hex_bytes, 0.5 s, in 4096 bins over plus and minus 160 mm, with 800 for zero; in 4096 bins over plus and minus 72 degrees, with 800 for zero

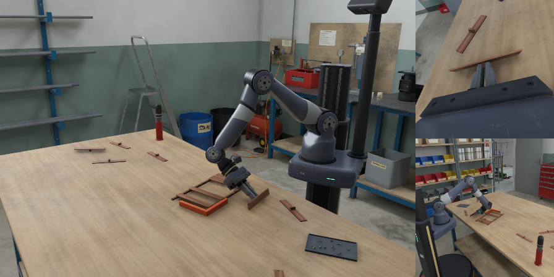R 180 637 1293, 66 59 -47, -59 1 -81, 7. Base. Camera 660, 0 30 95, 100 0 0

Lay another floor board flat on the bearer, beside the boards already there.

9C17E55807EF627A68F5C800800800
